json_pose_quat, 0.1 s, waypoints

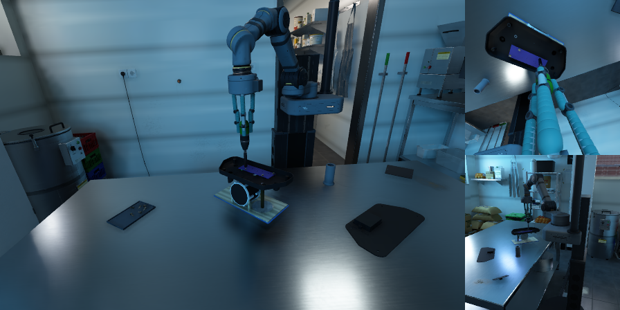R 478 -367 285, -4 1 -100, 37 -93 -3, 35. Base. Camera 1288 -438 512, -93 2 -37, 5 100 -5
{"arm": {"position": [0.478, -0.367, 0.285], "rotation": [0.010, -0.982, -0.190, 0.018], "gripper": 0.035}, "base": [0.000, 0.000, 0.000]}

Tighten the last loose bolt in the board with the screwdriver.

{"arm": {"position": [0.476, -0.368, 0.280], "rotation": [0.007, -0.982, -0.190, 0.011], "gripper": 0.000}, "base": [0.000, 0.001, 0.000]}
